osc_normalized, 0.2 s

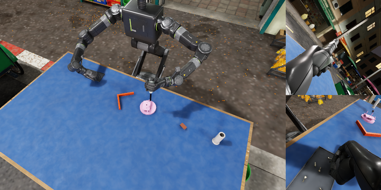R 472 -206 16, -33 -8 -94, -20 98 -1, 0, tips 18 39 106, 19 51 108, 6 45 63, -11 43 56, -22 42 51. L 555 284 336, 16 -96 21, -97 -19 -13, 0, tips 67 -95 80, 22 -48 87, 5 -40 81, -11 -38 76, -29 -49 76. Base. Camera 1132 586 1065, -52 -28 -81, -46 89 -1

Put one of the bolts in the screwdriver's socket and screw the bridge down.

[-0.009, 0.004, 0.058, -0.015, 0.026, -0.027, 1.00, 0.000, 0.000, 0.000, 0.000, 0.000, 0.000, 0.000, 0.000, 0.000, 0.000, 0.000, 0.000, 0.000, 0.000, 0.000, -0.104, -0.160, -0.044, 0.022, -0.084, -0.065, 1.00, 0.000, 0.000, 0.000, 0.000, 0.000, 0.000, 0.000, 0.000, 0.000, 0.000, 0.000, 0.000, 0.000, 0.000, 0.000, 0.000, 0.000, 0.000]
